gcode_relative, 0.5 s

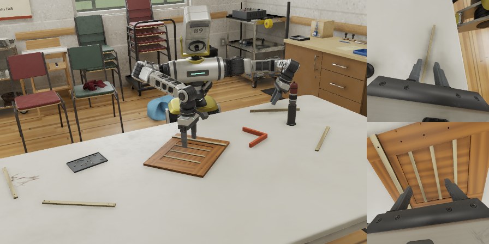R 556 -121 58, 0 0 -100, 83 -55 0, 82. L 196 388 58, -7 -41 -91, -99 16 0, 30. Base. Camera 1919 -301 734, -91 11 -39, 14 99 -5

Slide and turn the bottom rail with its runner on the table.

T1 G91 G1 X0.8 Y0.0 Z-30.5
